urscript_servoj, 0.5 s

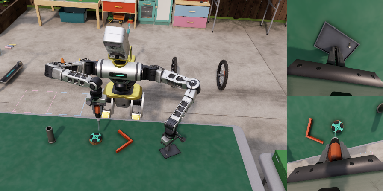R joints 116 30 -97 106 -67 89 -105, 386 -79 225, 0 0 -100, 0 -100 0, 30. L joints 103 64 -124 97 -87 67 82, 431 363 15, 0 0 -100, 77 -64 0, 4. Torso joints 320. Base. Camera 1525 248 1286, -78 -4 -62, -9 99 5
servoj([2.0232, 0.5172, -1.7016, 1.8462, -1.1658, 1.5596, -1.8383]) # right
rq_move(185) # right
servoj([1.7898, 1.1168, -2.1588, 1.6988, -1.5176, 1.1765, 1.4257]) # left
rq_move(245) # left
set_torso([0.320])
set_base([0.000, 0.000, 0.0000])

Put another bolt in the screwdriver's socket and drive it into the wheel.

servoj([2.0241, 0.5163, -1.7006, 1.8440, -1.1643, 1.5613, -1.8392]) # right
rq_move(255) # right
servoj([1.7846, 1.1146, -2.1572, 1.6849, -1.5145, 1.1746, 1.4138]) # left
rq_move(239) # left
set_base([0.000, 0.000, 0.0001])
